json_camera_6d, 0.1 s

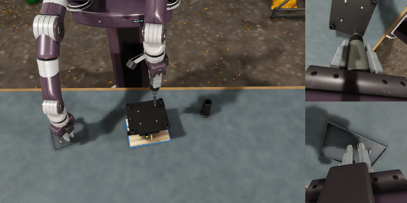R -360 148 1222, 1 59 81, -54 68 -49, 14. L 8 -79 1058, 2 58 81, -32 -77 55, 35. Base. Camera 1101, -1 -59 -81
{"right": {"position": [-0.360, 0.148, 1.222], "rotation": [0.842, 0.429, -0.326, -0.539, 0.683, -0.493], "gripper": 0.014}, "left": {"position": [0.008, -0.079, 1.058], "rotation": [-0.947, 0.270, -0.174, -0.321, -0.768, 0.555], "gripper": 0.035}, "base": [0.000, 0.000, 0.000]}

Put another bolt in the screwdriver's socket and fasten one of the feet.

{"right": {"position": [-0.360, 0.148, 1.222], "rotation": [0.842, 0.429, -0.326, -0.539, 0.683, -0.493], "gripper": 0.014}, "left": {"position": [0.003, -0.073, 1.061], "rotation": [-0.947, 0.270, -0.174, -0.320, -0.767, 0.556], "gripper": 0.026}, "base": [0.000, 0.000, 0.000]}
